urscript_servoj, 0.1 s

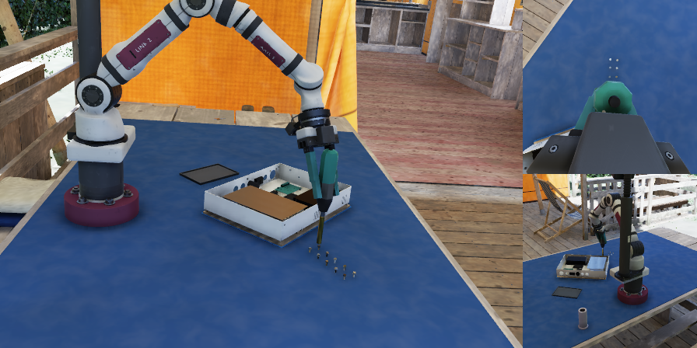R joints 6 40 88 -47 50 68, 502 -144 139, 20 -41 -89, -90 -44 0, 34. Camera 283 -1167 557, 7 93 -35, 100 -5 8
servoj([0.1028, 0.6932, 1.5281, -0.8189, 0.8733, 1.1911])
rq_move(147)

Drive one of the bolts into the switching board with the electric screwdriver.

servoj([0.1259, 0.6442, 1.5477, -0.7508, 0.8319, 1.0300])
rq_move(254)
